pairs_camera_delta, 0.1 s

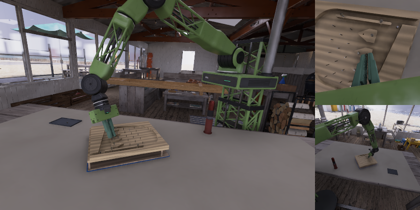R -194 145 675, 31 95 2, -67 23 -71, 6. Base. Camera 379, 5 -96 -26

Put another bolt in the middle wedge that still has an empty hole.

position x=+0 y=+0 z=+0 grip=+15 | base forward=+0 left=+0 turn_left=+0.0
